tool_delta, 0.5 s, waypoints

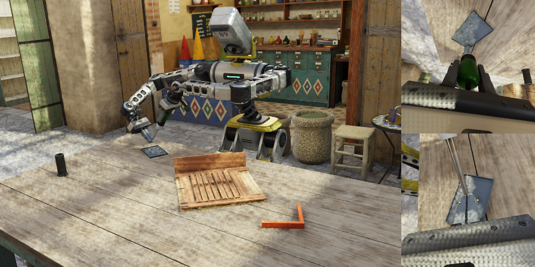R -293 616 1864, 56 71 -42, -60 0 -80, 2. L -210 489 1802, -47 81 35, -60 0 -80, 36. Base. Camera 677, -2 30 95, 100 6 0

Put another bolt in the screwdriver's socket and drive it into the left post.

R501500499500501500499 L496499500499500500490 B500500500
